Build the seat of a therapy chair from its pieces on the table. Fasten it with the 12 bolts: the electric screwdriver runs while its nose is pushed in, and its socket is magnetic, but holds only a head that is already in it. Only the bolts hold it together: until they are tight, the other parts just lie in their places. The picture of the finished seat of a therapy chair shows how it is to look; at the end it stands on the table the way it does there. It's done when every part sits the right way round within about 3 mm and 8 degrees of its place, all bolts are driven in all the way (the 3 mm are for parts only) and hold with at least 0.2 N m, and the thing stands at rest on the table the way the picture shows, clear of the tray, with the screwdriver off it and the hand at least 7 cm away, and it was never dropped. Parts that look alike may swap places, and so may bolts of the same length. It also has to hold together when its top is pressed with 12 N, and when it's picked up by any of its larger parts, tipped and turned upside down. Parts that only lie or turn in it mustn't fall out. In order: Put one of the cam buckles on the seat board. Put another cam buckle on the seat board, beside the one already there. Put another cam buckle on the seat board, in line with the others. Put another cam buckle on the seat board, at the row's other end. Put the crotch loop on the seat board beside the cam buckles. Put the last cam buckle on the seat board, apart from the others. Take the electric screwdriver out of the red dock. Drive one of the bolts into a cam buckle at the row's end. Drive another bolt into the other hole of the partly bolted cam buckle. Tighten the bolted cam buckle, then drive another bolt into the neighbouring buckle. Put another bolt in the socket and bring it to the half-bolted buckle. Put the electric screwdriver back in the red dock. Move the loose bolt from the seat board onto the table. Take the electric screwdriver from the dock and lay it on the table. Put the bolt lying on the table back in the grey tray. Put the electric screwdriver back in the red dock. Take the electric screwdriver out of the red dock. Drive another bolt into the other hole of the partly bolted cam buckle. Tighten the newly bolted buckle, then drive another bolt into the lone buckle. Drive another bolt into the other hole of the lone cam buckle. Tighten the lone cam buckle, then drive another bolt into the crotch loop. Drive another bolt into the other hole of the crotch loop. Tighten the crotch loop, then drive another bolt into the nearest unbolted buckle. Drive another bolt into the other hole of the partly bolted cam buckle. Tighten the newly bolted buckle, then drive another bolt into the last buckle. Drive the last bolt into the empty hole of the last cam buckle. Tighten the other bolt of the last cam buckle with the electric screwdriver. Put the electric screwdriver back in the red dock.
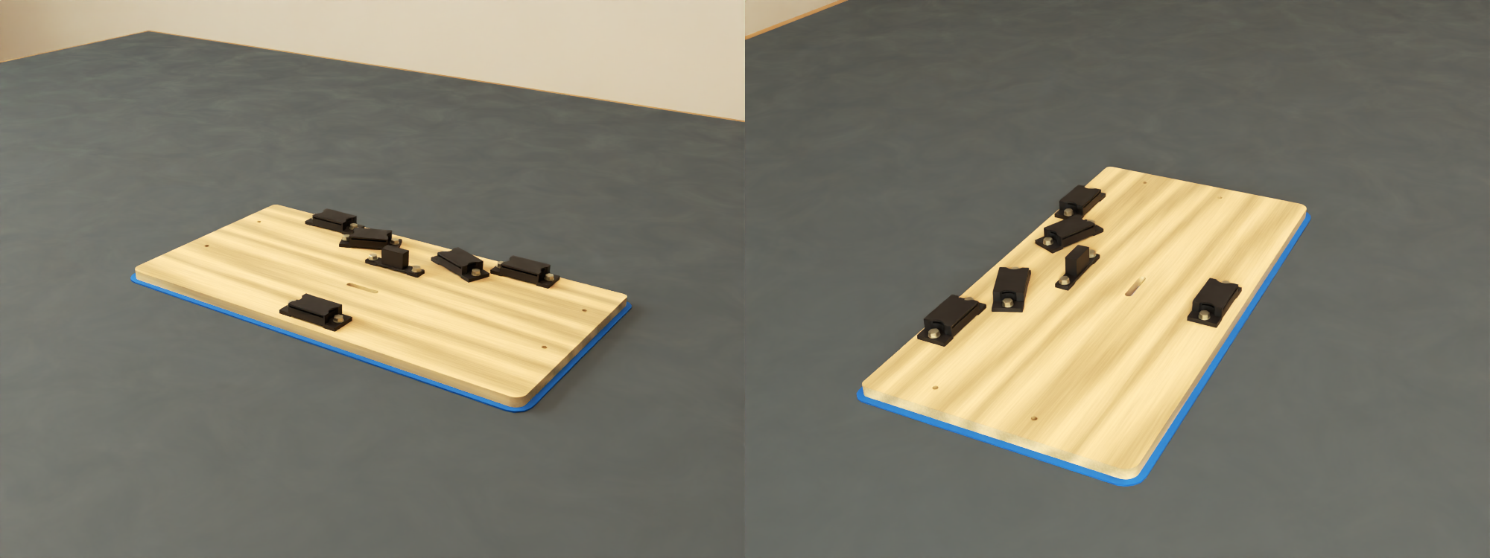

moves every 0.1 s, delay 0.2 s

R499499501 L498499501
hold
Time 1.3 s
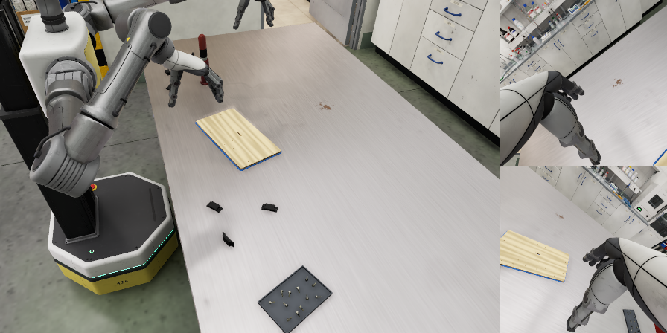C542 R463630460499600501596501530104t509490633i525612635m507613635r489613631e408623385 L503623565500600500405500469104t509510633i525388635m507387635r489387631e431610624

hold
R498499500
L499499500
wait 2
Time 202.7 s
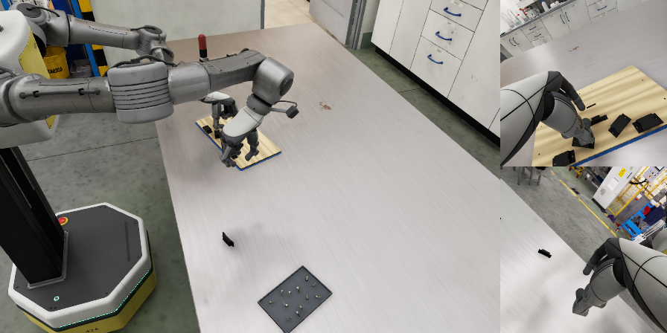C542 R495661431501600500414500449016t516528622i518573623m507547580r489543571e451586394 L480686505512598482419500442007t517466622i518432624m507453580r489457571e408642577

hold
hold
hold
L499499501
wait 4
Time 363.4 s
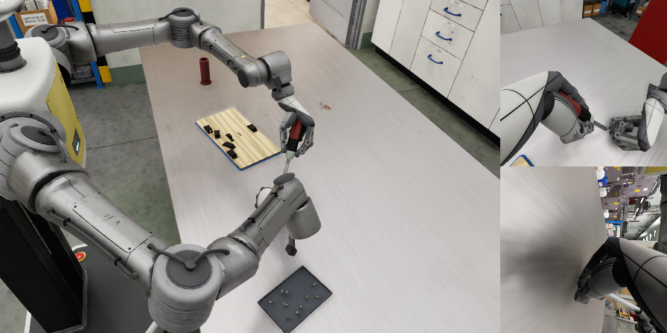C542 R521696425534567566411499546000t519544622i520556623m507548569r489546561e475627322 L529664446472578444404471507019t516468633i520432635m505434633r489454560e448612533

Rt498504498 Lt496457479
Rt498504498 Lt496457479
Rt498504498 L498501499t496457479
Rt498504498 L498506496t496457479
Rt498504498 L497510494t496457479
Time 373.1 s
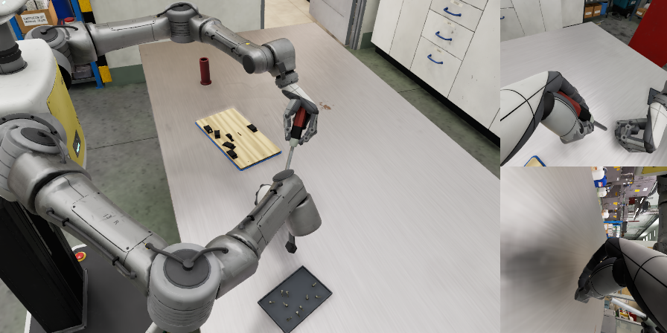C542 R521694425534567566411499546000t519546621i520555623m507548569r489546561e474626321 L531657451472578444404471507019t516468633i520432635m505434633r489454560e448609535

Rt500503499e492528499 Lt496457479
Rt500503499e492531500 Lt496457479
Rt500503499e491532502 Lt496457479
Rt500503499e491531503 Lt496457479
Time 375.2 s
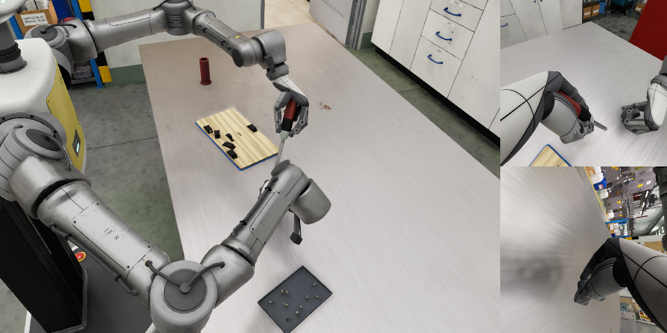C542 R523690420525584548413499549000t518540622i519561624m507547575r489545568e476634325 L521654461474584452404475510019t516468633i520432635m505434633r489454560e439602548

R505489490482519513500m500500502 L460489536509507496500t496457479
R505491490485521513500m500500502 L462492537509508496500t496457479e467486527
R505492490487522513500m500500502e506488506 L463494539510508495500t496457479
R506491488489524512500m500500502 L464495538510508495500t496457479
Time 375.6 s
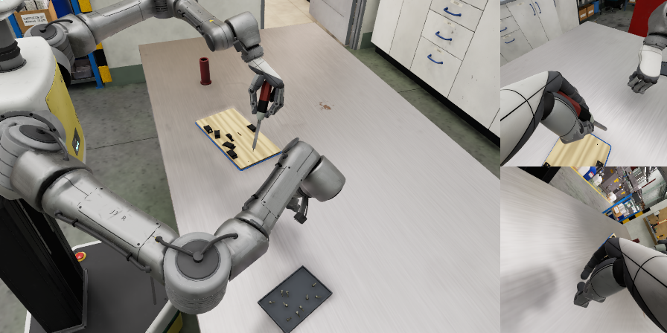C542 R526686414514597517427498568000t518539622i519563624m507547577r489543571e480627329 L504649477476591466403481516019t516468633i520432635m505434633r489454560e424595562

R506490487492525510500m500500502 L463496537509508495500t496457479
R504492484495527508500 L461501537508507495500t496457479
R504492483497528505500 L461504536508507495500t496457479
R504493482499529502500 L460507535508507495500t496457479
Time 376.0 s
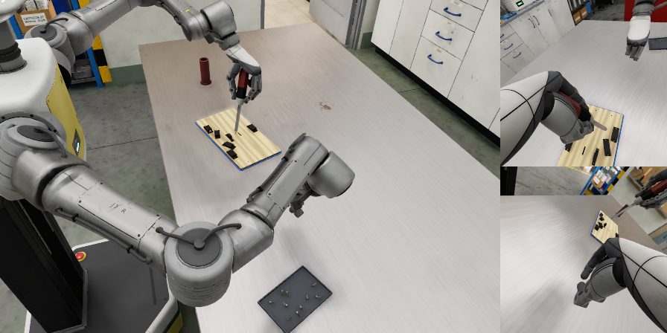C542 R528683408499600500457500590000t518539622i519563624m507547579r489543571e479621326 L489648494482597482404487525019t516468633i520432635m505434633r489454560e406592573

R504494481500529500500e483487476 L459508533507506495500t496457479
R504495481501529500500 L458510531507506495500t496457479
R503497482501529499500 L458511528506506495500t496457479
R503499482500529499500 L466514523505505496500t496457479
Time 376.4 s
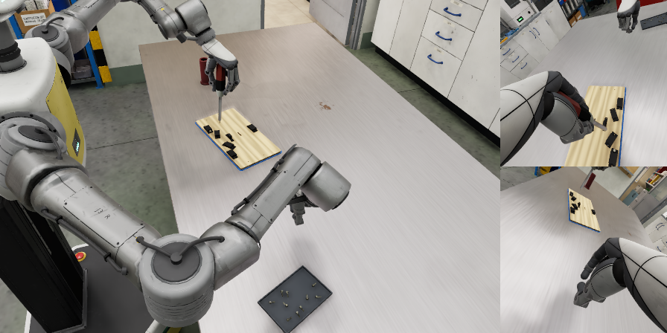C542 R530680400495600499500501600000t518539622i519563624m507547580r489543571e471615315 L472652510490599494406492532019t516468633i520432635m505434633r489454560e385591581

R503497481500529499500 L476515516504503498500t496457479
R502499481500529500500 L487514508t496457479
R502500481501529499500 L495510503t496457479
R502502481500529499500 L499505500500500500500t496457479
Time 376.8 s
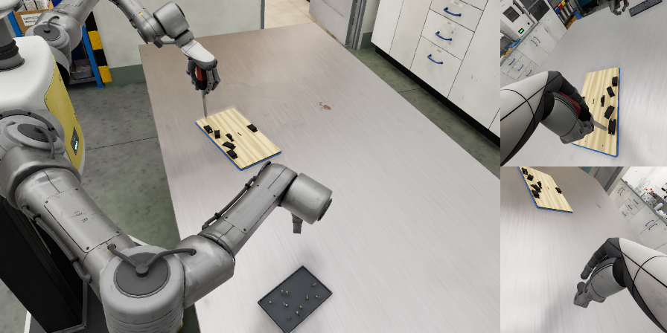C542 R531679392496600501543501590000t518539622i519563624m507547580r489543571e463611306 L459658519495600501407495538019t516468633i520432635m505434633r489454560e371592584

R501502481500529499500 L499501500t496457479
R501502482500530500500 Lt496457479
R500503482500530500500e492505494 Lt496457479
R501504481500530499500 Lt496457479e502500499
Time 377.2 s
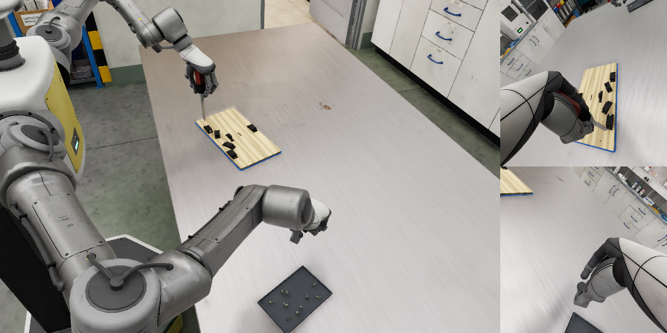C542 R532680384497600503578501563000t518539622i519563624m507547580r489543571e456611301 L459661519495600502408495538019t516468633i520432635m505434633r489454560e371593584

R501504482500529499500 Lt496457479
R501505482500529500500 Lt496457479
R499509482499529500500 Lt496457479
R500508482499530500500 Lt496457479
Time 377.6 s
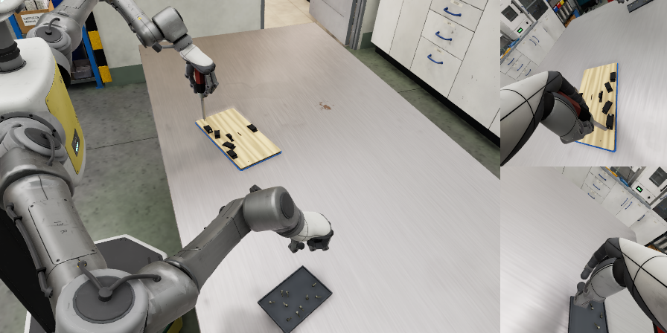C542 R533682376499600505597500523000t518539622i519563624m507547580r489543571e454613300 L459661519495600501408495538019t516468633i520432635m505434633r489454560e371593584

R500509482499530500500 Lt496457479
R499510482499529500500 Lt496457479
R498510482499529500500 L499499499t496457479
R497511482499529500500 Lt496457479
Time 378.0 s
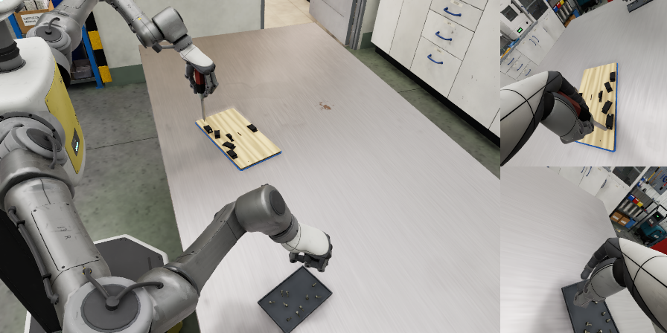C542 R534686368501600505598500479000t518539622i519563624m507547580r489543571e456618301 L459661519495600501408495538019t516468633i520432635m505434633r489454560e371593584

R498511483499528501500 Lt496457479
R498509487499523501500 Lt496457479
R498506491499516501500 Lt496457479
R498503495499508500500 Lt496457479
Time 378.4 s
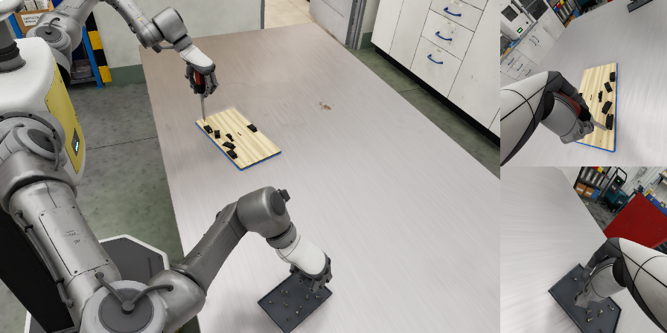C542 R533691361502600505581501441000t518539622i519563624m507547580r489543571e458624304 L459661519495600502407495538019t516468633i520432635m505434633r489454560e371593584

R498501498499503500500 Lt496457479
Lt496457479
Lt496457479
Lt496457479
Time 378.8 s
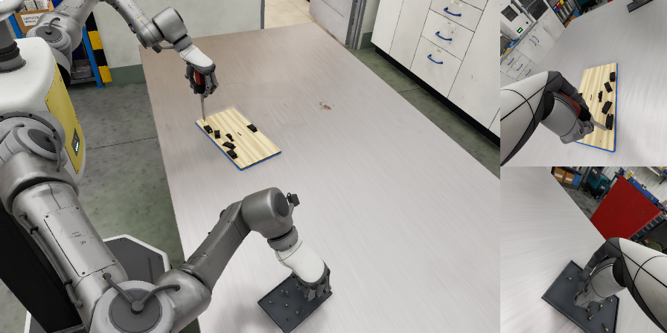C542 R533692359503600503573500432000t518539622i519563624m507547580r489543571e459626304 L459661519495600502407495538019t516468633i520432635m505434633r489454560e371593584

Lt496457479
Lt496457479
Lt496457479
Lt496457479
Lt496457479
Lt496457479
Lt496457479
Lt496457479
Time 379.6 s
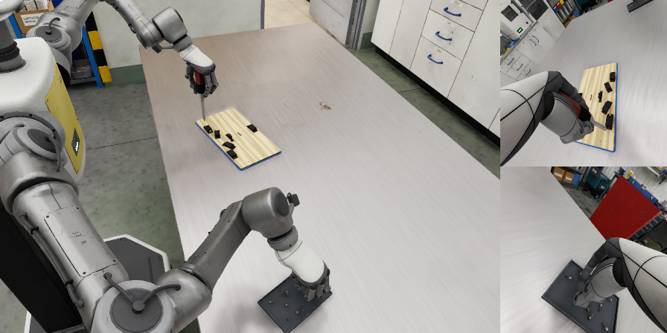C542 R533692359503600503573500432000t518539622i519563624m507547580r489543571e459626304 L459661519495600501407495538019t516468633i520432635m505434633r489454560e371593584

Lt496457479
Lt496457479
Lt496457479
Lt496457479
Lt496457479
Lt496457479
Lt496457479
Lt496457479
Lt496457479
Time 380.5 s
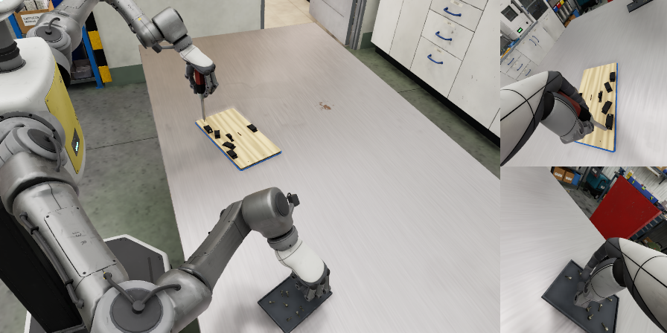C542 R533692359503600503573500432000t518539622i519563624m507547580r489543571e459626304 L459661519495600501407495538019t516468633i520432635m505434633r489454560e371593584

Lt496457479
Lt496457479
Lt496457479
Lt496457479
Lt496457479
Lt496457479
Lt496457479
Lt496457479
Lt496457479
Lt496457479
